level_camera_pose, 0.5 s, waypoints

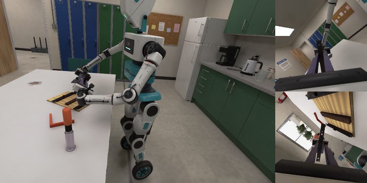R -400 425 1069, 28 10 -96, 78 56 28, 31. L -367 398 1022, -28 -10 95, 78 56 29, 20. Base. Camera 578, 4 40 92, 99 -11 0
R400606517528510404578556528031 L408599505472490595578556529020 B500500500

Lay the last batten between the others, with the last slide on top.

R401606510529510405578556529022 L408599505472490595578556529000
